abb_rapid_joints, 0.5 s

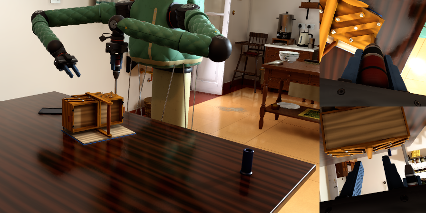R joints 79 53 -99 117 -71 27 140, 673 -45 238, 8 83 -56, -99 10 0, 33. L joints 71 51 -73 129 82 -99 166, 591 166 299, 1 -1 -100, -100 0 -1, 35. Torso joints 755. Camera 1955 1449 631, -78 -57 -27, -60 80 5
T_ROB_R: MoveAbsJ [79.2,52.5,-98.5,117.3,-71.0,26.9,139.5], vmax, fine, tool0;
T_ROB_R: g_MoveTo 33.4;
T_ROB_L: MoveAbsJ [71.3,50.7,-72.7,129.1,82.0,-98.5,166.0], vmax, fine, tool0;
T_ROB_L: g_MoveTo 35.2;
Set_torso [754.7];

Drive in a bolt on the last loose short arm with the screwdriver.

T_ROB_L: MoveAbsJ [71.3,50.5,-73.0,129.0,81.8,-98.8,166.0], vmax, fine, tool0;
T_ROB_L: g_MoveTo 25.4;
